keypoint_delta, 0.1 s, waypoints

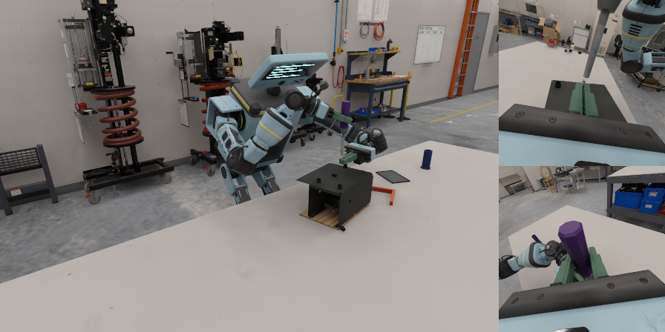R 346 241 1101, 93 38 -4, -4 0 -100, 27. L 346 402 1106, -81 14 -57, -57 0 82, 2. Base. Camera 624, -1 35 94, 100 4 0

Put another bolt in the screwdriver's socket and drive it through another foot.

R500505499498500474501500529 L501499500496502505501502498 B500500501
